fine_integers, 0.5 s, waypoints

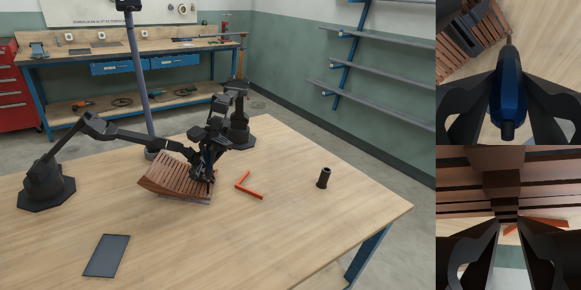R 348 148 51, 45 54 -71, -77 64 0, 17. L 419 88 216, 6 -21 -98, 96 27 0, 27. Camera 1048 -253 751, -72 43 -54, 49 87 4
34836,14765,5119,-10204,21726,4155,1683,41879,8783,21571,17816,23594,-1995,2736

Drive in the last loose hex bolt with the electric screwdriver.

34849,14790,5125,-10203,21726,4156,682,41886,8775,21582,17817,23595,-1995,1736
